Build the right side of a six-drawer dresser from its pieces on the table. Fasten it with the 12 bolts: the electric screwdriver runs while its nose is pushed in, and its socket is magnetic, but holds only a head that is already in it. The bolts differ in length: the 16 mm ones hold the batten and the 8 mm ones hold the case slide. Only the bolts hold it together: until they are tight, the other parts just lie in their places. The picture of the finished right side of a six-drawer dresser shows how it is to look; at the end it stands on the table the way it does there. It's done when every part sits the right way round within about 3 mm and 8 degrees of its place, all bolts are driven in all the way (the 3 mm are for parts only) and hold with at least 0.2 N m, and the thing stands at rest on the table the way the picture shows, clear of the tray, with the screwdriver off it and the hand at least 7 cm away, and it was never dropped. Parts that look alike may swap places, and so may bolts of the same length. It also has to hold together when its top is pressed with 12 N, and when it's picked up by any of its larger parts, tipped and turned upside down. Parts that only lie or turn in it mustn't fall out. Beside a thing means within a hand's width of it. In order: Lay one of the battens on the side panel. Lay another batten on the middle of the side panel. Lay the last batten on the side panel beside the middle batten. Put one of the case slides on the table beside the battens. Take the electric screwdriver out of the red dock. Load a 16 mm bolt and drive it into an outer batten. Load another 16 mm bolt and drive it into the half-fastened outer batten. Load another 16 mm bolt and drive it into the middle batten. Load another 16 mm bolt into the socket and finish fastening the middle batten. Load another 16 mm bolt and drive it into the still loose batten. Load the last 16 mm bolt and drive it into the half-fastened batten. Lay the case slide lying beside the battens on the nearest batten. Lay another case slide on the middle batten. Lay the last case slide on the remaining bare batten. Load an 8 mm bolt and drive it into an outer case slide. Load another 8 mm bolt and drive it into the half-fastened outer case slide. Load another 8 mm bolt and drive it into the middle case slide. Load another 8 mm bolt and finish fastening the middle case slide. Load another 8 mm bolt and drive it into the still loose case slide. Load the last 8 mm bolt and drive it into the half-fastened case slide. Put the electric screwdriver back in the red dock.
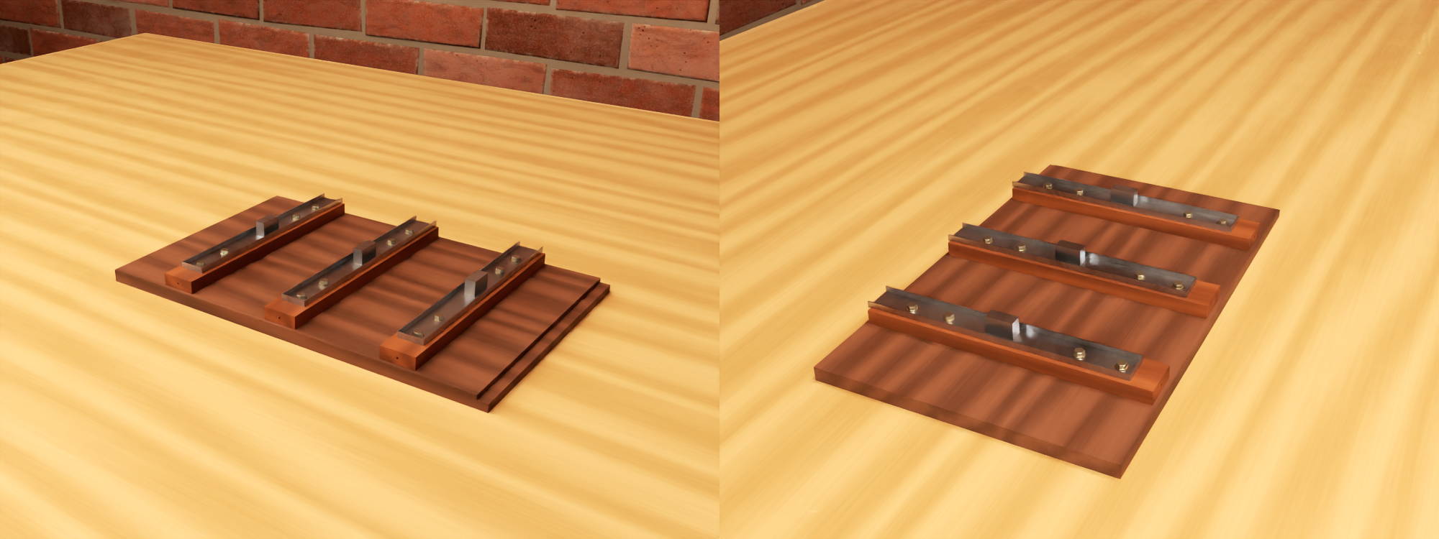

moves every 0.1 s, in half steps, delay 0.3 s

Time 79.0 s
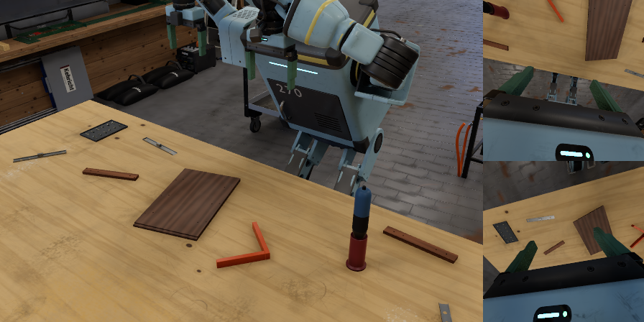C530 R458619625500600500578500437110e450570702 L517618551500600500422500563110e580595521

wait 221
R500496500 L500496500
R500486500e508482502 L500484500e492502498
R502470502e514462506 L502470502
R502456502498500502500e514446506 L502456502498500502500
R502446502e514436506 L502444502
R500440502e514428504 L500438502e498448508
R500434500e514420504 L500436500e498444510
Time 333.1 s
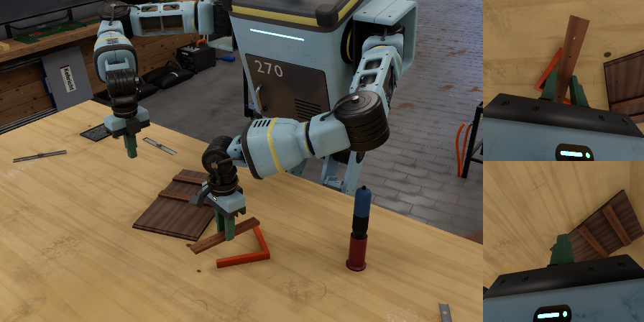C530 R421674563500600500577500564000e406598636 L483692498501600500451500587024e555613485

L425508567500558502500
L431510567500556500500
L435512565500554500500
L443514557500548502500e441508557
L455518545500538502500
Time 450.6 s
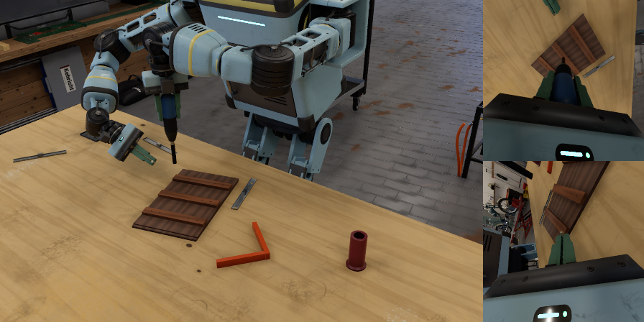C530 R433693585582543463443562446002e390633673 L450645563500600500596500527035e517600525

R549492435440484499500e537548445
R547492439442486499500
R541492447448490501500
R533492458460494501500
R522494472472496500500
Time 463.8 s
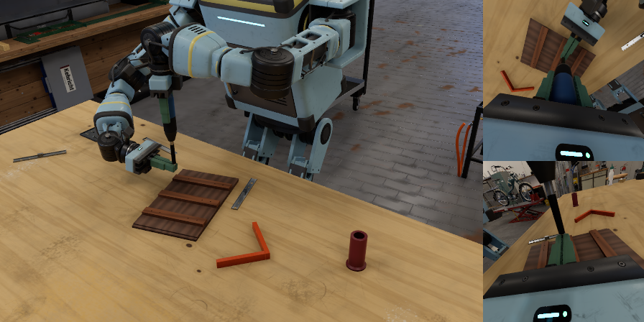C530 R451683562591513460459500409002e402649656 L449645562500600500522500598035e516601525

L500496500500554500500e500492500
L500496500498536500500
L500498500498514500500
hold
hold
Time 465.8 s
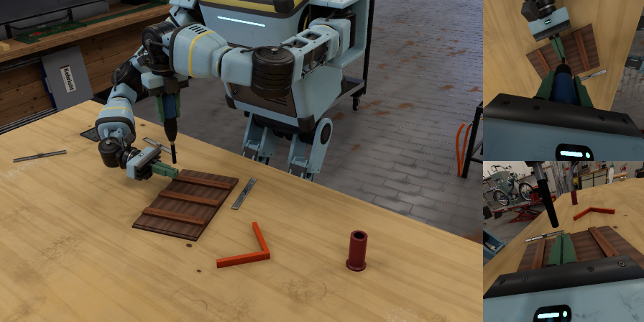C530 R451688560591513460459500409002e405651653 L450645563500600501589499546035e517601525

L500498500500510500500
hold
hold
hold
hold
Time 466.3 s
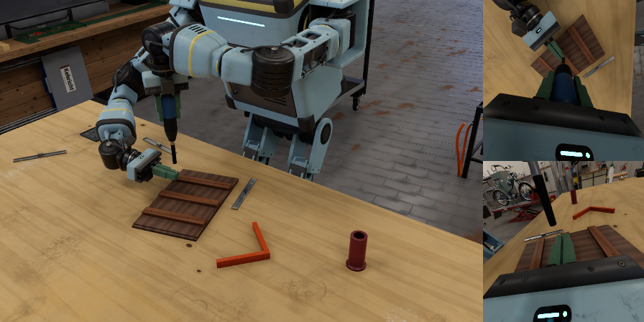C530 R451688560591513460459500409002e406651653 L450645563500600501596500528035e517600525

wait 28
R500498502
R498492506
R496486510
R496484512
R496484510
R500486506
R500488504
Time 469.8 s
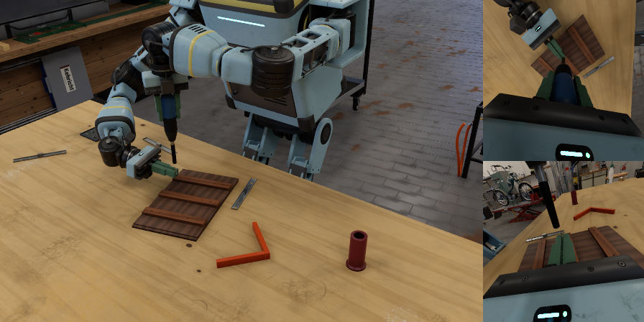C530 R451686561591513459459500409002e404650655 L450645563500600501596500528035e517600525

R500492502
hold
R500496498
R500494498
R498496498
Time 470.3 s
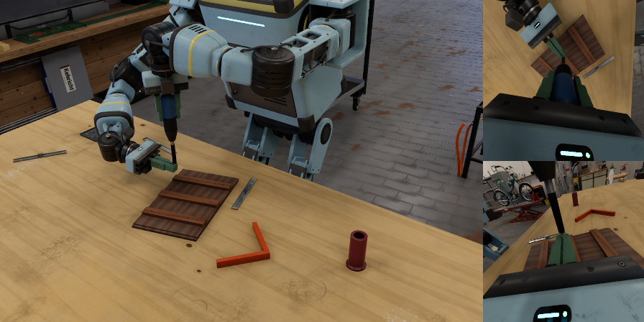C530 R451683562591513460459500409002e403649657 L450645563500600501596500528035e517600525

R498498498
R502500498
R504500500
R504500502
R502498504
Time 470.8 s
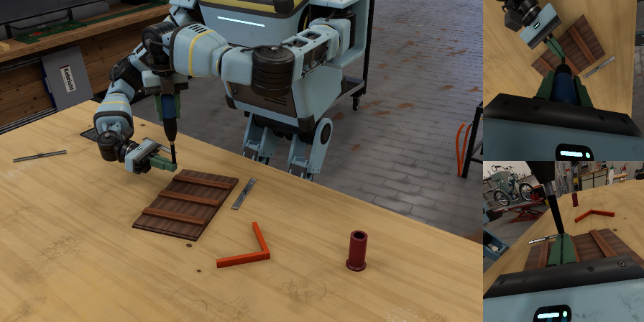C530 R450683562591513460459500409002e403649656 L450645563500600500596500528035e517600525

R500498504
R498500504
R496500502
R496500498
hold
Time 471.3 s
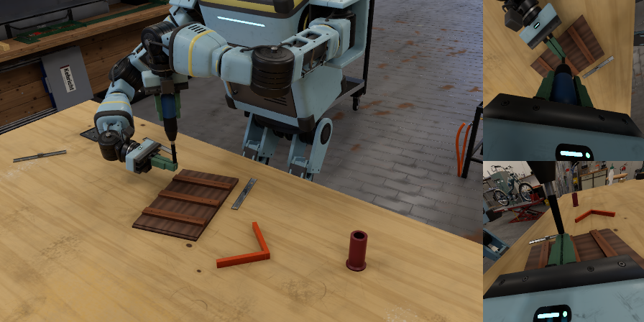C530 R451683562591513460459500409002e402649657 L450645563501600501596499528035e517600525

R500498496 L502498500498492500500
R502498500 L502498500500468500500
L500498500500446498500
R502500502 L498498500500436498500
L500498500500436500500
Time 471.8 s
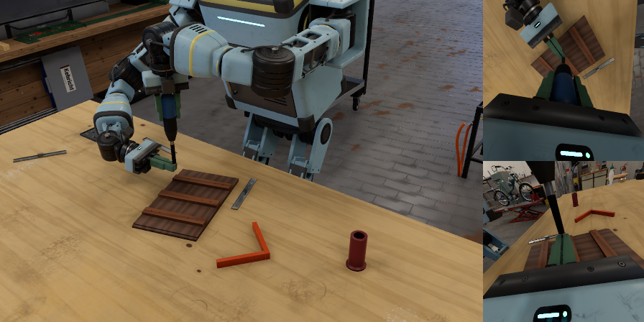C530 R450683562591513460459500409002e403649657 L450645563499600500594500533035e517600525

L500498500500436500500e502496500
L500498500500436500500
L500498500498436500500
L500500500500436500500
L500498498500436500500
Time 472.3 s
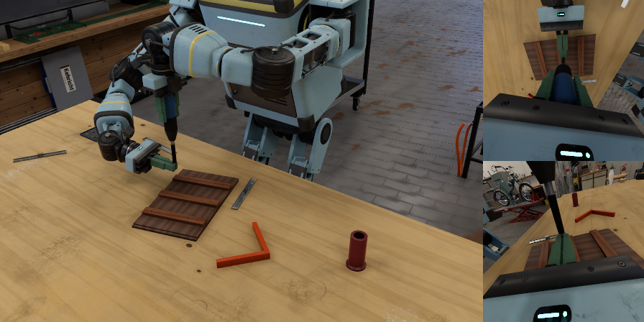C530 R451683562591513460459500409002e403649657 L450645563500600501560499580035e517601525

L500498498500444500500
L500498500500468500500
hold
hold
hold
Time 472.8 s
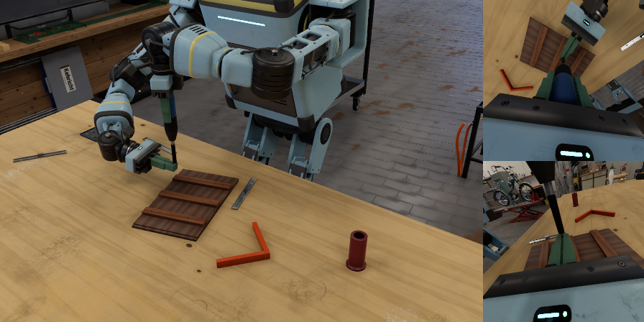C530 R451683562591513460459500409002e403649657 L450645562500600501507499600035e517602525

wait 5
R500498498
R500496498
R502496498
R502498500500500500500 L500500500500500500500
R502498502
R500496502
